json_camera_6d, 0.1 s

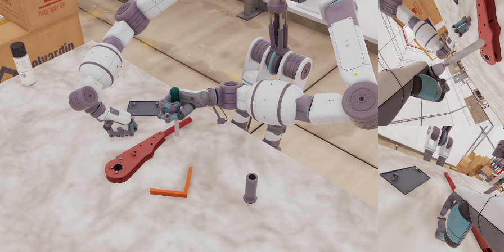R -269 43 1787, 3 75 66, 100 -7 3, 4, tips 24 41 133, 27 76 136, 9 54 93. L -90 -34 1453, -66 50 -55, 75 48 -46, 0, tips 47 -77 128, 30 -52 80, 7 -50 80. Base. Camera 1970, -3 -75 -66
{"right": {"position": [-0.269, 0.043, 1.787], "rotation": [-0.068, -0.659, 0.749, 0.997, -0.069, 0.030], "gripper": 0.004, "thumb": [0.024, 0.041, 0.133], "index": [0.027, 0.076, 0.136], "middle": [0.009, 0.054, 0.093]}, "left": {"position": [-0.090, -0.034, 1.453], "rotation": [-0.036, 0.717, 0.696, 0.749, 0.481, -0.457], "gripper": 0.000, "thumb": [0.047, -0.077, 0.128], "index": [0.030, -0.052, 0.080], "middle": [0.007, -0.050, 0.080]}, "base": [0.000, 0.000, 0.000]}

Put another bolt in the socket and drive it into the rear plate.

{"right": {"position": [-0.268, 0.043, 1.788], "rotation": [-0.068, -0.659, 0.749, 0.997, -0.069, 0.030], "gripper": 0.004, "thumb": [0.024, 0.040, 0.133], "index": [0.027, 0.076, 0.136], "middle": [0.009, 0.054, 0.092]}, "left": {"position": [-0.090, -0.034, 1.453], "rotation": [-0.032, 0.714, 0.700, 0.749, 0.481, -0.456], "gripper": 0.000, "thumb": [0.046, -0.080, 0.126], "index": [0.031, -0.059, 0.073], "middle": [0.007, -0.050, 0.080]}, "base": [0.000, 0.000, 0.000]}
